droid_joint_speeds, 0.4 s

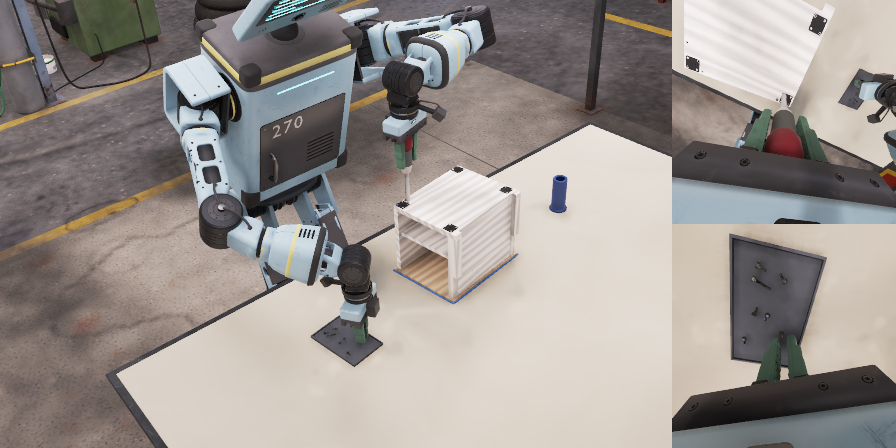R joints 82 26 -88 70 -109 74 -166, 543 -182 20, 0 0 -100, -53 85 0, 11. L joints 123 26 -94 107 -75 89 95, 419 77 334, -1 0 -100, 26 -96 -1, 36. Torso joints 476. Base. Camera 1652 -916 1272, -69 44 -57, 59 80 -10

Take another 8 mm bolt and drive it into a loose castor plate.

[-0.02, -0.02, 0.00, -0.04, 0.00, -0.03, -0.02, 0.90, -0.02, 0.01, -0.01, 0.01, -0.02, -0.02, 0.00, 0.77, 0.000, 0.000, 0.000, 0.000]
